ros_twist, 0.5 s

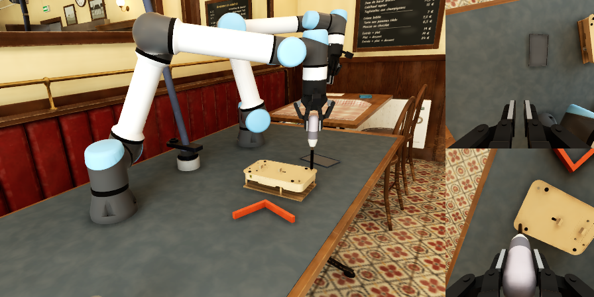R 534 83 994, 0 2 -100, -89 -45 -1, 33. L 428 538 1092, -1 -26 -97, -29 -93 25, 11. Camera 913 -887 1257, -59 74 -32, 79 61 -6

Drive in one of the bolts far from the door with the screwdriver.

right_twist: {linear: {x: 0.001, y: 0.000, z: -0.009}, angular: {x: 0.00, y: 0.00, z: 0.00}}
right_gripper: {position: 0.023}
left_twist: {linear: {x: 0.000, y: 0.000, z: 0.000}, angular: {x: 0.00, y: 0.00, z: 0.00}}
left_gripper: {position: 0.011}
